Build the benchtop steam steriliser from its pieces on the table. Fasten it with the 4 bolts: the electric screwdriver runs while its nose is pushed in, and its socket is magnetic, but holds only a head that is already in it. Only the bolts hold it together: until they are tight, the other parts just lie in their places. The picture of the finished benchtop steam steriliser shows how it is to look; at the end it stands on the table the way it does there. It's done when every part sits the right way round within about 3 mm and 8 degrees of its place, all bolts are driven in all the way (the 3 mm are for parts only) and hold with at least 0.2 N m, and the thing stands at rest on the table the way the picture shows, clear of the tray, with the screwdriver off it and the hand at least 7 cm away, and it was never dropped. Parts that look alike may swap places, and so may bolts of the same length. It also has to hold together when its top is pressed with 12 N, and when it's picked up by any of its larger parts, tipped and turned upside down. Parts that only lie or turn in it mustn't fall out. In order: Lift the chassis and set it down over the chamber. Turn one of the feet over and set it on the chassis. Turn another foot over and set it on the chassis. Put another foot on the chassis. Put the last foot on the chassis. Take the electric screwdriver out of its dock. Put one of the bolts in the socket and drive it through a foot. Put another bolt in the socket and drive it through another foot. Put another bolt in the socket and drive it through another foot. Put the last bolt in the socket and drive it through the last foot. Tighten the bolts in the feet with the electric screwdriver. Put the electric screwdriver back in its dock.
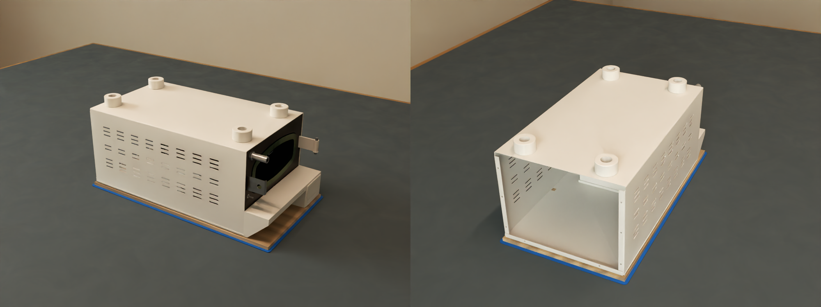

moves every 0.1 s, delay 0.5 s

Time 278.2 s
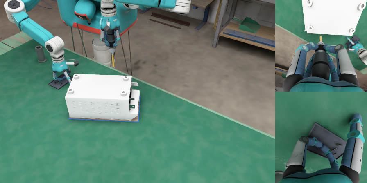C541 R397712517500600500429500430000t500494610i588500615m500506610r412500615e342633558 L470636485500600501430501429022t500517623i519500623m500482622r483500622e539597500

Lt501473482i462502470m504536473r533502476
Lt501473482i462502470m504536473r533502476
Lt501473482i462502470m504536473r533502476
Lt501473482i462502470m504536473r533502476
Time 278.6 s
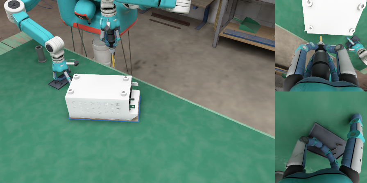C541 R397712517500600500429500430000t500494610i588500615m500506610r412500615e342633558 L470636485500600501430501429022t500517623i519500623m500482622r483500622e539597500

Lt501473482i462502470m504536473r533502476
Lt501473482i462502470m504536473r533502476
Lt501473482i462502470m504536473r533502476
Lt501473482i462502470m504536473r533502476
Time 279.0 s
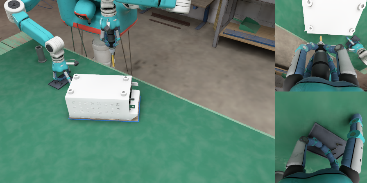C541 R397712517500600500429500430000t500494610i588500615m500506610r412500615e342633558 L470636485500600501430501429022t500517623i519500623m500482622r483500622e539597500

Lt501473482i462502470m504536473r533502476
Lt501473482i462502470m504536473r533502476
Lt501473482i462502470m504536473r533502476
Lt501473482i462502470m504536473r533502476
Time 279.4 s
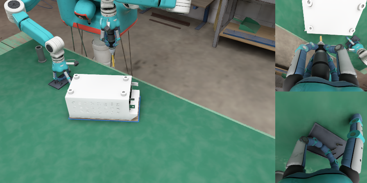C541 R397712517500600500429500430000t500494610i588500615m500506610r412500615e342633558 L470636485500600501430501429022t500517623i519500623m500482622r483500622e539597500

Lt501473482i462502470m504536473r533502476
Lt501473482i462502470m505536473r533502476
Lt501473482i462502470m505536473r533502476
Lt501473482i462502470m505536473r533502476
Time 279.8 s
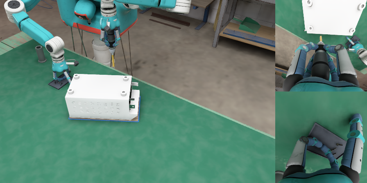C541 R397712517500600500429500430000t500494610i588500615m500506610r412500615e342633558 L470636485500600501430501429022t500517623i519500623m500482622r483500622e539597500

Lt501473482i462502470m505536473r533502476
Lt501473482i462502470m505536473r532502476
Lt501473482i462502470m505535473r532502476
Lt501473482i462502470m505535473r532502476
